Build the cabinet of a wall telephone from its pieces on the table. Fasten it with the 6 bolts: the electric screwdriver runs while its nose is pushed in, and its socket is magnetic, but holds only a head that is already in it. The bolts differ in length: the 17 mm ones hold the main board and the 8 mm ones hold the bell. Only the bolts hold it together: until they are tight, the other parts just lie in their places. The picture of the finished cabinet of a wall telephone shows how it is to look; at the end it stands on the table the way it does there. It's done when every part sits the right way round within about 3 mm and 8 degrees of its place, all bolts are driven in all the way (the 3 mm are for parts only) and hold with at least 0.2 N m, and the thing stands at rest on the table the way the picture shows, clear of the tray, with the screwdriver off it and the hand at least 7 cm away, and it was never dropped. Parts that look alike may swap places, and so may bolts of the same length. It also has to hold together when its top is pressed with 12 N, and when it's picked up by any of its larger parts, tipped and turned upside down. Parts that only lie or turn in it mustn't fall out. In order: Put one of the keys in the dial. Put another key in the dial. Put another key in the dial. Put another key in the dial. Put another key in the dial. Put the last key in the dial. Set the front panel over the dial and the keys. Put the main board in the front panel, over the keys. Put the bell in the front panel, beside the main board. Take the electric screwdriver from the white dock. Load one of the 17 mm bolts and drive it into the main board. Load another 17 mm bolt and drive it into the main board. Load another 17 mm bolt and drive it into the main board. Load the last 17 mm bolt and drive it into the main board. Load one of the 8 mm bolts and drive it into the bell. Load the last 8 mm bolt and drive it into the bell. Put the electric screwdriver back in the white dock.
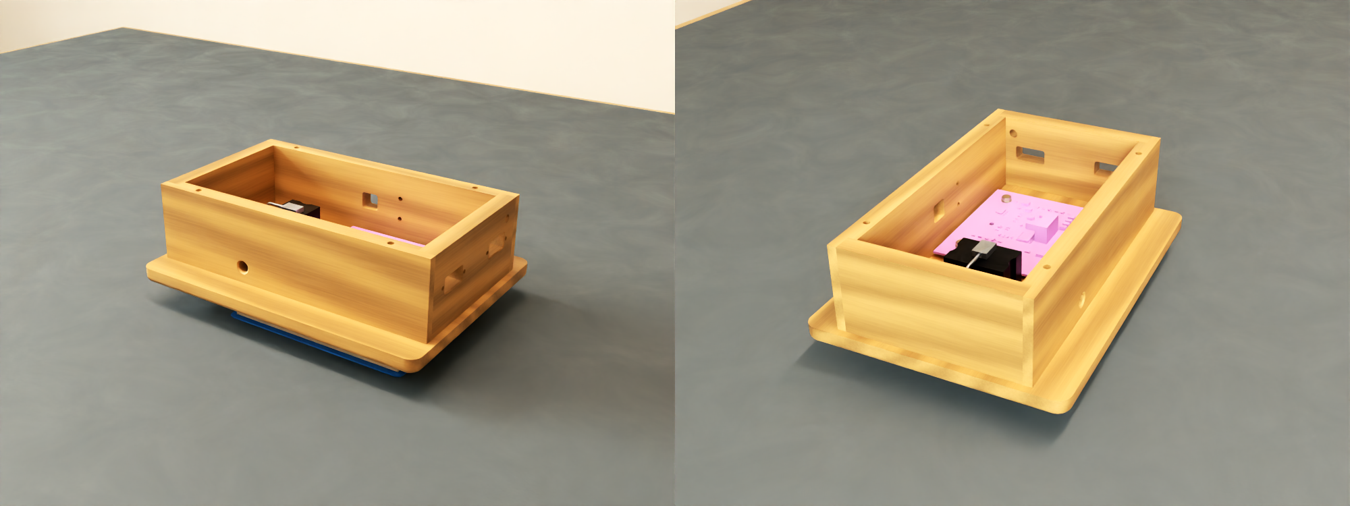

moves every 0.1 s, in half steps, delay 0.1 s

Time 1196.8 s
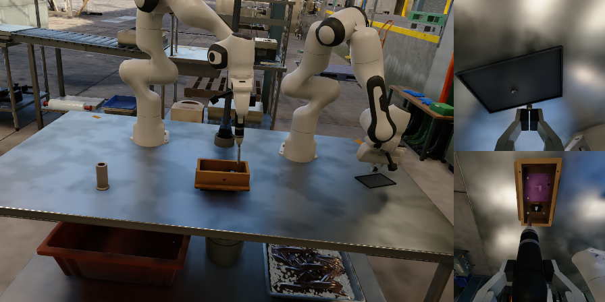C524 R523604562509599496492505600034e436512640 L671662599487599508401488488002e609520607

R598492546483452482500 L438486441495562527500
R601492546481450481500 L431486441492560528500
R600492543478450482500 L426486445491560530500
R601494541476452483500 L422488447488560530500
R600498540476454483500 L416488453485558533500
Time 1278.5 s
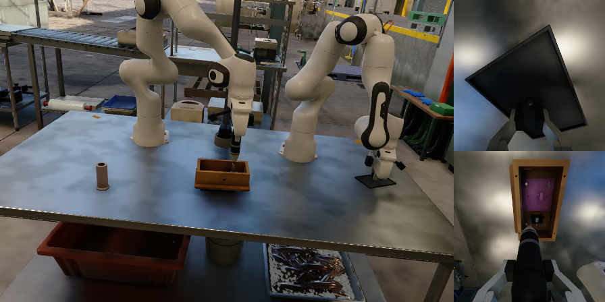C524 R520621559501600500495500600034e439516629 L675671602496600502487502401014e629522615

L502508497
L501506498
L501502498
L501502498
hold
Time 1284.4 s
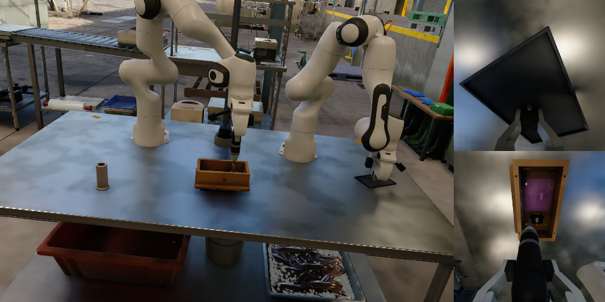C524 R520621559501600500495500600034e439516629 L675672601496600502487502401002e631523613

hold
hold
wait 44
R500492500 L500496500
R501480498 L497484501
R501464498 L497472498502496501500
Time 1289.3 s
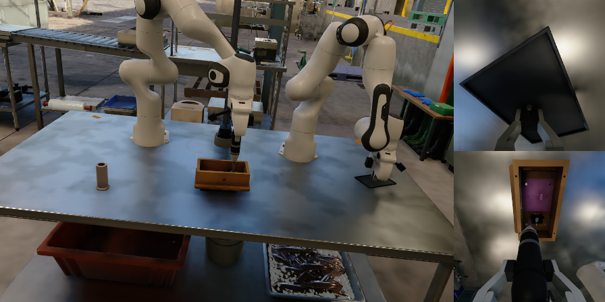C524 R520621560501600500495500600034e439516629 L675672601496600502487502401002e631522614

R500452500 L494466491503492502500
R507444504497494498500 L487464483505484503500
R516438512493486496500 L479464473507474504500
R530438523490476494500 L468468464511466505500
R545440535486468492500 L460474454515458507500
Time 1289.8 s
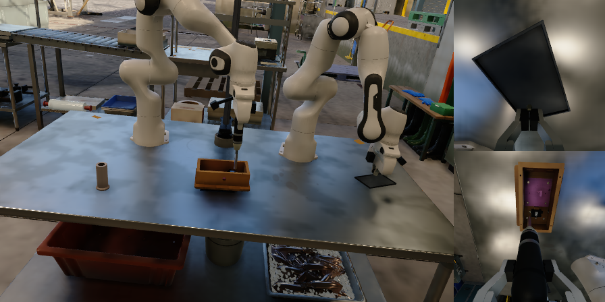C524 R522608560502600497490503599034e438513636 L672664598494600505500505400002e621517619

R560448547481460488500 L450476448519450507500
R571456556475450487500 L440476444521446508500
R576462559471446487500 L433476445522444506500
R581460559470446488500 L426476445523444505500
R577464554470450491500 L420474443524444503500
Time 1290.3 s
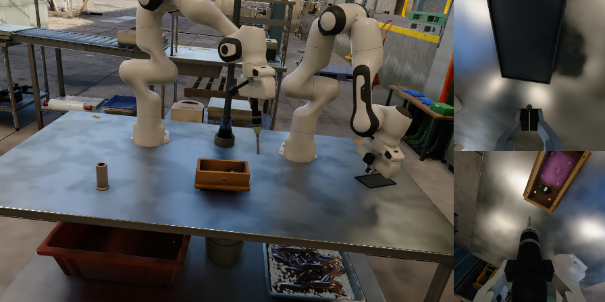C524 R538595573517597482453524585034e437510648 L658657584483597518545524414002e613514621

R567474548472458492500 L413476446527444502500
R554488538475466494500 L408476451528446501500
R541496525482474496500 L406474454529448499500
R530504512490484496500 L404474462529450499500
R518512502497492498500 L398476468532450498500
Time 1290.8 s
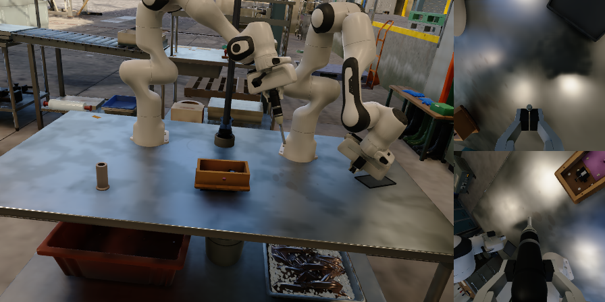C524 R555590585532589468428544553034e438511650 L634650571471591531580540456002e607513621

R508514498498498499500 L396476474533450497500
L395478480535452496500
R501498498 L396478485536452494500
L395476494539452491500
R498498499 L396472501541450490500
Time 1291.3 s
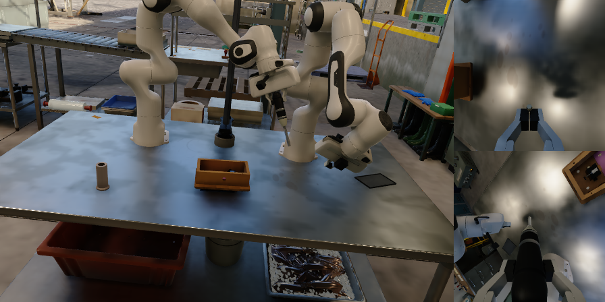C524 R558592585534588468427546550034e440511647 L607644565459581542591540511002e602513620

L399474508544452490500
L407476513543456487500
L419478513541460487500
L433480513534466490500
L448484512528472493500
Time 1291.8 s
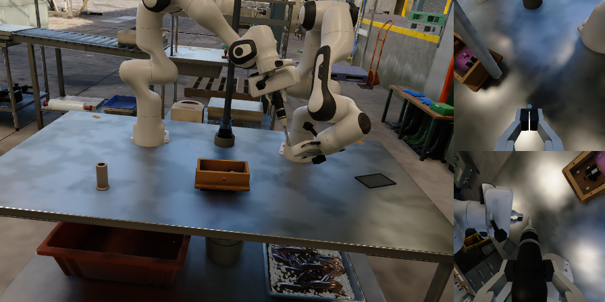C524 R557592585533588468427546550034e440511647 L581637567450569552579513560002e598513621

L466490510519482495500
L483496504510492499500
L496498500
hold
L501500498
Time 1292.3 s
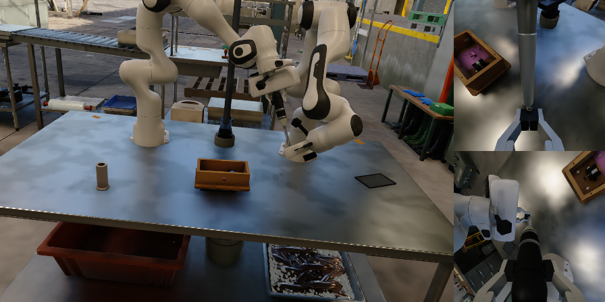C524 R557592585533588468427546550034e440511647 L573634569445563555570499571002e597513621

hold
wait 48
R502500501
R502502501
R503502499
R501502498
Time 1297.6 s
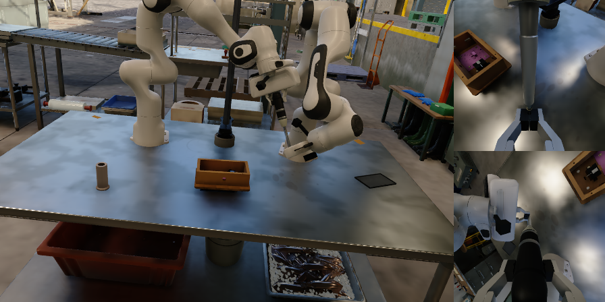C524 R558592585533588468427546550034e440511646 L573634569445563555570500571002e597513621

R501500498
hold
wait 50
R500500500
R503502499
R504504498
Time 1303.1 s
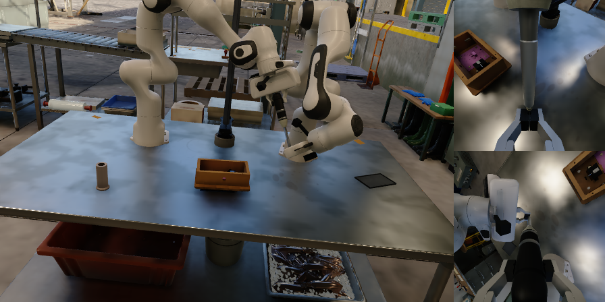C524 R558593584534588468427546550034e440511646 L573634569445563555570500571002e597513621

R504504498
R502502497
R501502498
R499504497
R502506497
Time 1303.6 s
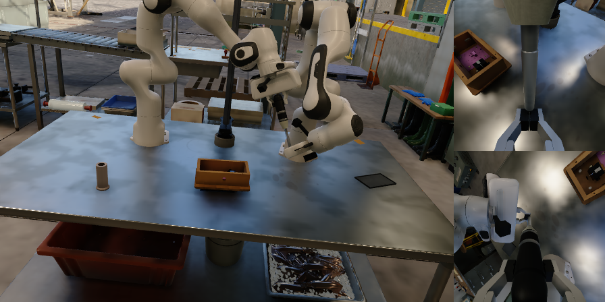C524 R559594584533589468427546550034e441512644 L573635569445563555570500571002e597513621

R505508496
R505510496
R505510496
R502508497
R498502499
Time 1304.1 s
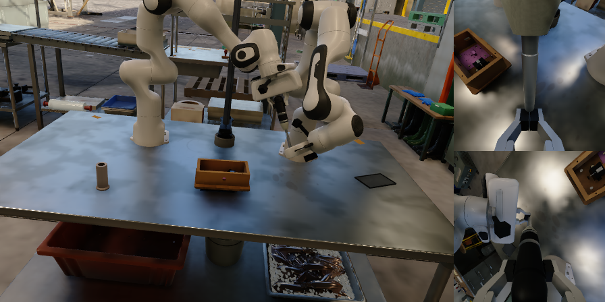C524 R560595583533589468427546550034e442512642 L574635569445563555570500571002e597513621

R496498500
R497496501
R498498499498500499500
R500500500
hold
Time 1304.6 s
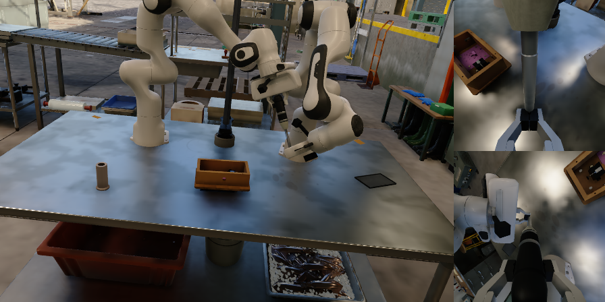C524 R559595584533589468427546550034e441512643 L574635569445563555570500571001e597513621

hold
hold
hold
hold
hold
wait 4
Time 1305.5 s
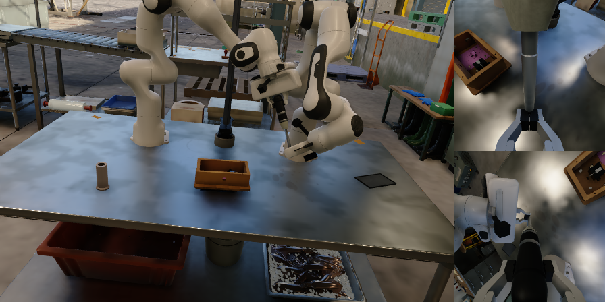C524 R559595584533589468427546550034e441512643 L574635569445563555570500571001e597513621

hold
hold
hold
hold
hold
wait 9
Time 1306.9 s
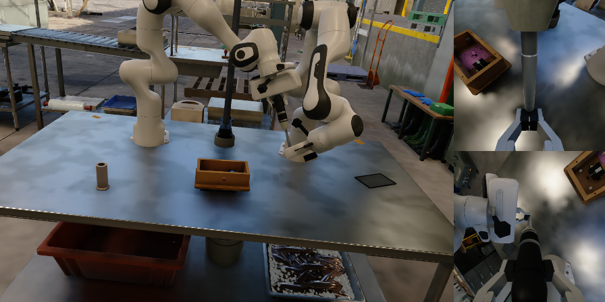C524 R559595584533589468427546550034e441512643 L574635569445563555570500571001e597513621

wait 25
L499498502500500500514
L499500502500500500512
hold
hold
hold
hold
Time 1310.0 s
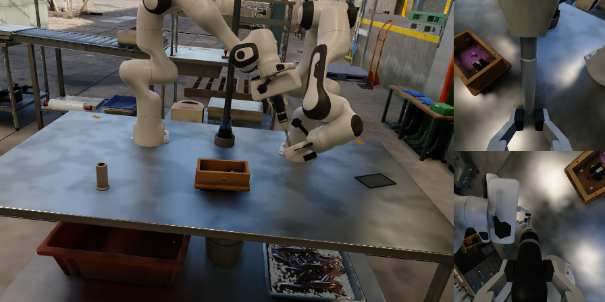C524 R559595584534588468427546550034e441512643 L573635569445563555570500571014e597513621

hold
hold
hold
hold
hold
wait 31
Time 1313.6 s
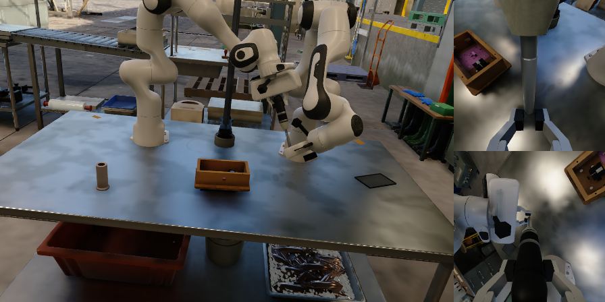C524 R559595584534588468427546550034e441512643 L573635569445563555570500571014e597513621

hold
hold
hold
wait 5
R497494501 L503496495498500499500
R493486503 L508490486497500498500
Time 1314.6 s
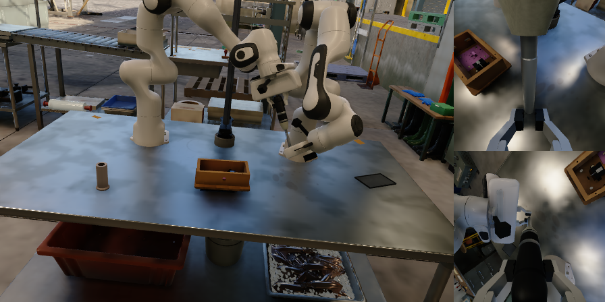C524 R559595584534588468427546550034e441512643 L573635569445563555570500571014e597513621

R486484503504506500500 L512488472490502494500
R477486500508512502500 L515488457483506490500
R463494496512520503500 L514488438473510483500
R447500491518528504500 L516490421463512477500
R433512482524536507500 L519490408453516469500
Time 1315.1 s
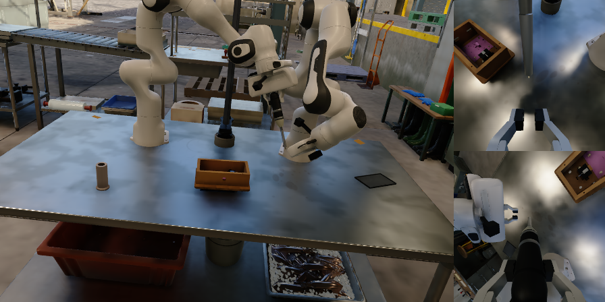C524 R554592584530591470431542559034e439511648 L577632560452574548573503568014e598512623

R423522476527542510500 L521490398449520461500
R419530471529548511500 L518490398449520461500
R417534470528550512500 L513492407452520463500
R424540472524548515500 L512494423461518469500
R434542473519542514500 L508496437467514473500
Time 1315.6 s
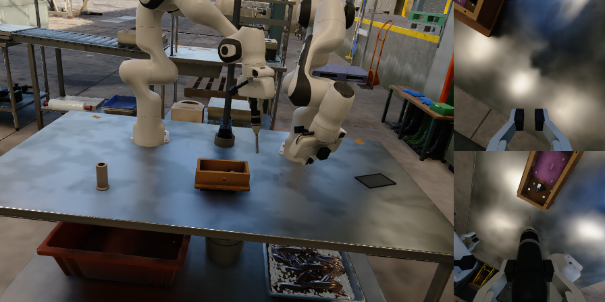C524 R534599578512598486459518589034e436510651 L582629534486598516585504552014e596512624

R449546480516532512500 L506498459478508482500
R459548486512524507500 L501500484489504491500
R474548493507516507500
R485544493502508504500 L500502500
R493538496
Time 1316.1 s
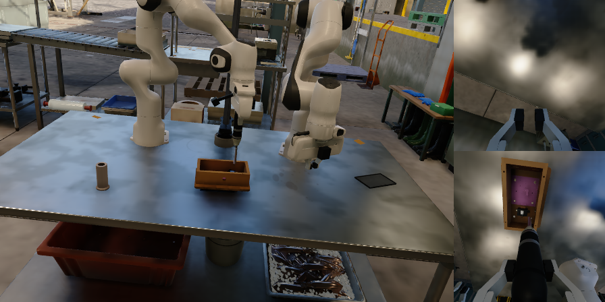C524 R521612573501600498486502599034e437511644 L583629525500600500589500545014e594513623

R498532499
R500520500
hold
R500498500
hold
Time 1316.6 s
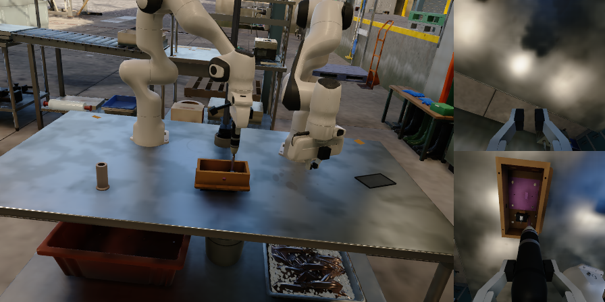C524 R520619572500600498486502599034e438512639 L583629525500600500589500545014e594513623

hold
hold
hold
hold
hold
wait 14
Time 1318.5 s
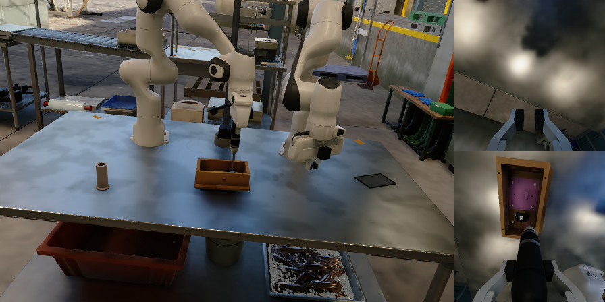C524 R520619572500600498486502599034e438512639 L583629525500600500589500545014e594513623

hold
hold
hold
hold
hold
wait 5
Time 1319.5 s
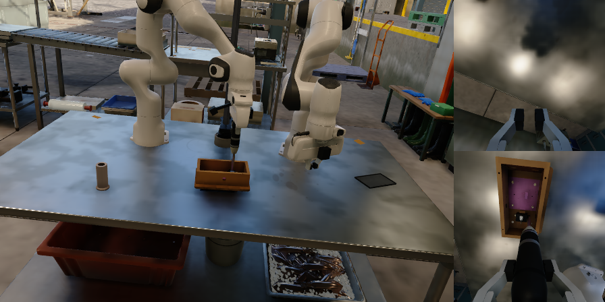C524 R520619572500600498486502599034e438512639 L583629525500600500589500545014e594513623

hold
hold
hold
hold
hold
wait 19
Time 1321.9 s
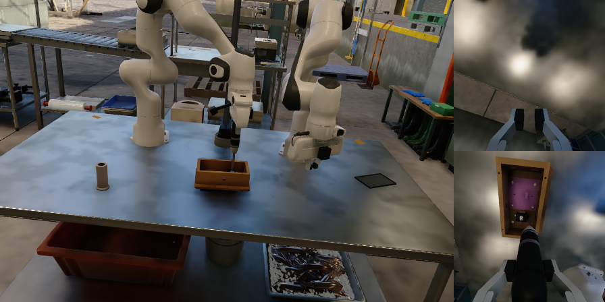C524 R520619572500600498486502599034e438512639 L583629525500600500589500545014e594513623

hold
hold
hold
hold
hold
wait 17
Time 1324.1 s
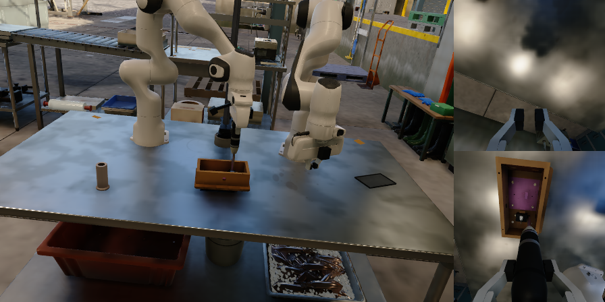C524 R520619572500600498486502599034e438512639 L583629525500600500589500545014e594513623

hold
hold
hold
hold
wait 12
R500500500
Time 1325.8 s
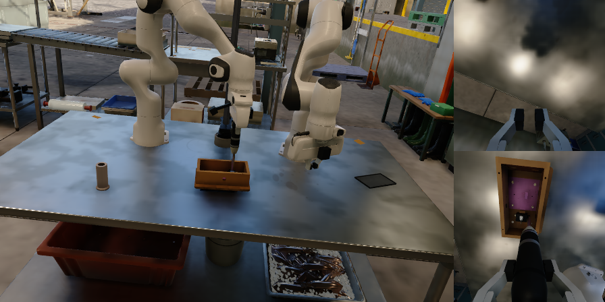C524 R520619572500600498486502599034e438512639 L583629525500600500589500545014e594513623

R498504499
R498504499502500501500
hold
hold
hold
hold
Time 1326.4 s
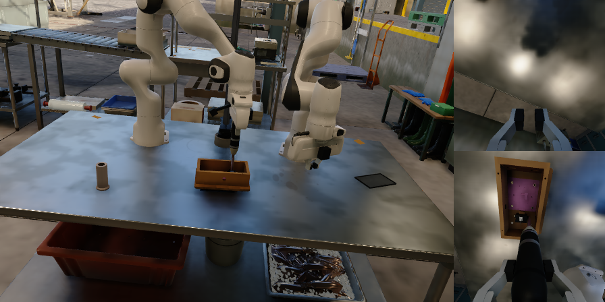C524 R519620572500600498486502599034e438512639 L583629525500600500589500545014e594513623

hold
hold
hold
R501498498
hold
R501498498
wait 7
R501498498
hold
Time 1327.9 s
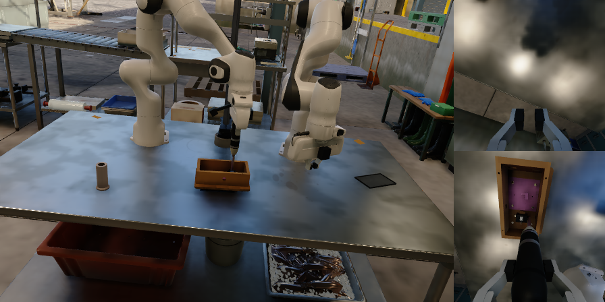C524 R520620572500600498486502599034e438513638 L583629525500600500589500545014e594513623

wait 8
R499498497
hold
hold
hold
hold
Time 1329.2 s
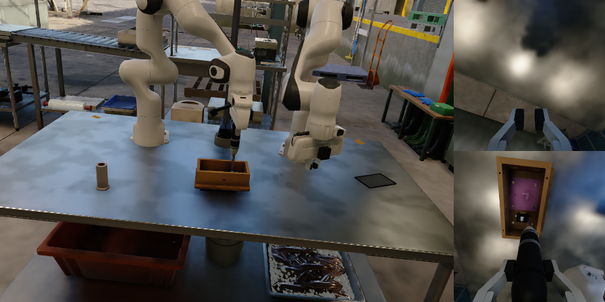C524 R520620571500600499486501599034e438513638 L583629525500600500589500545014e594513623

hold
hold
hold
hold
hold
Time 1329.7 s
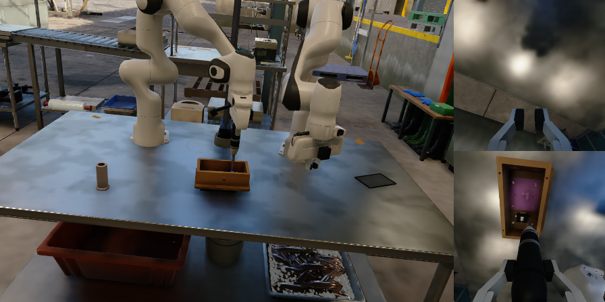C524 R520620571500600498486501599034e438513638 L583629525500600500589500545014e594513623

hold
hold
hold
hold
hold
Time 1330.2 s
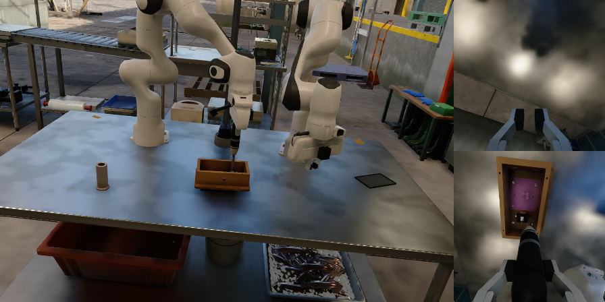C524 R520620571500600499486501599034e438513638 L583629525500600500589500545014e594513623

hold
hold
hold
hold
hold
